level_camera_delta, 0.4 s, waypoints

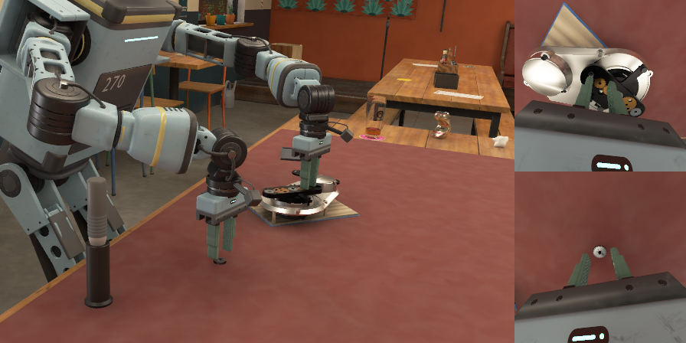R -43 501 1115, 0 100 0, -54 0 -84, 39. L 155 448 1420, 0 100 -1, -57 -1 -82, 27. Base. Camera 532, 2 29 96, 100 -6 0

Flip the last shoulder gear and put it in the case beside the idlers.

R500516501 L500500500
